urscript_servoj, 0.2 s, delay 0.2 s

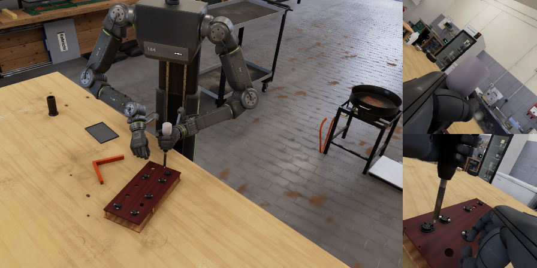R joints 20 25 -64 104 -7 -47 75, 440 32 846, 13 40 -91, 97 14 19, 2, tips 15 29 91, 15 51 92, 5 37 62, -8 34 55, -18 33 50. L joints 2 32 -43 105 -95 -27 -152, 489 67 988, 52 -85 9, -84 -53 -10, 0, tips 30 -55 86, 17 -31 59, 5 -29 59, -8 -26 55, -18 -25 53. Torso joints 817. Base. Camera 1541 431 1787, -81 -14 -57, -22 97 8
servoj([0.3435, 0.4372, -1.1151, 1.8078, -0.1167, -0.8285, 1.3038]) # right
rq_move(247) # right
set_thumb([0.015, 0.029, 0.091]) # right
set_index([0.015, 0.051, 0.092]) # right
set_middle([0.005, 0.037, 0.062]) # right
set_ring([-0.008, 0.034, 0.055]) # right
set_little([-0.018, 0.033, 0.050]) # right
servoj([0.0411, 0.5626, -0.7518, 1.8342, -1.6621, -0.4637, -2.6516]) # left
rq_move(255) # left
set_thumb([0.030, -0.055, 0.086]) # left
set_index([0.017, -0.031, 0.059]) # left
set_middle([0.005, -0.029, 0.059]) # left
set_ring([-0.008, -0.026, 0.055]) # left
set_little([-0.018, -0.025, 0.053]) # left
set_torso([0.817])
set_base([0.000, 0.000, 0.0000])

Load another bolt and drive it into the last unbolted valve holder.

servoj([0.3973, 0.4232, -1.1100, 1.7286, -0.0846, -0.7449, 1.2715]) # right
rq_move(248) # right
set_middle([0.006, 0.037, 0.062]) # right
set_little([-0.017, 0.033, 0.050]) # right
servoj([0.0805, 0.5686, -0.8054, 1.7578, -1.7626, -0.4879, -2.5499]) # left
set_thumb([0.028, -0.058, 0.083]) # left
set_index([0.019, -0.039, 0.046]) # left
set_middle([0.004, -0.037, 0.048]) # left
set_ring([-0.009, -0.035, 0.044]) # left
set_little([-0.019, -0.033, 0.038]) # left
set_base([0.000, 0.000, 0.0002])
